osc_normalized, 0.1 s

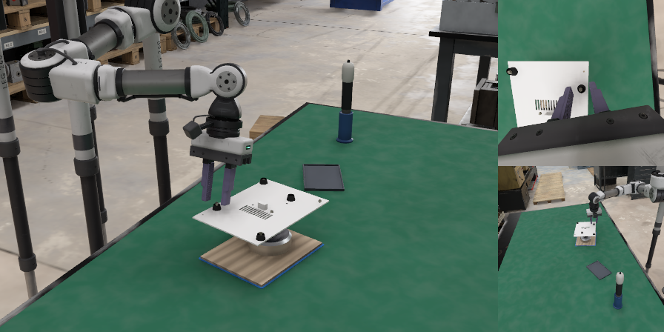R 581 -299 124, 0 -26 -97, -100 0 0, 32. Base. Camera 1153 -1236 670, -43 81 -40, 88 47 -1

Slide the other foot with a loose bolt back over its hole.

[0.001, -0.004, -0.021, 0.000, 0.000, 0.000, 0.42, 0.000, 0.000, 0.000]
